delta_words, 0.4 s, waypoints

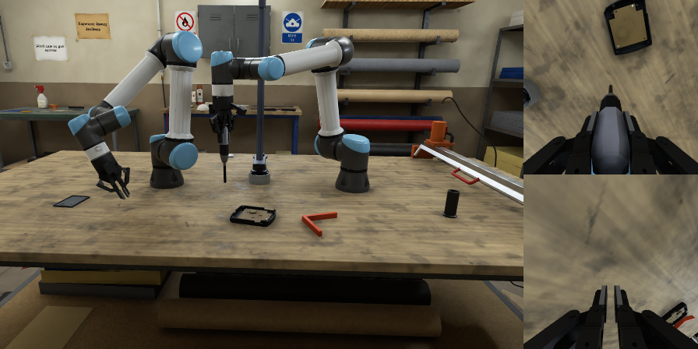R -502 427 1221, 43 90 1, 73 -36 59, 9. L -137 234 1295, 1 100 -1, -53 0 -85, 31. Camera 1260, 0 28 96, 100 -1 0

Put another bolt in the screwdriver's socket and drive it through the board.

R left 136 up 3 away 35 tipnear 13 ccw 22 tipleft 8 open 1 L up 1 close 10
